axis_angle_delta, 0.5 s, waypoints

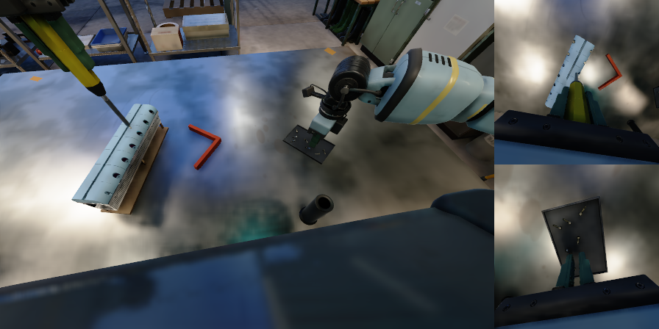R 504 -282 792, 0 0 -100, 64 -77 0, 10. L 577 247 1045, 0 -1 -100, 0 -100 1, 30. Base. Camera 208 -11 1206, 51 -9 -85, -17 -99 0

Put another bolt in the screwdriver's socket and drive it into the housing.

right position: 1.2 0.4 -0.2; rotation: 0.01 0.00 -1.00 17.3
left position: 0.0 0.0 0.1; rotation: 0.61 0.77 -0.19 0.2; gripper: 0.0
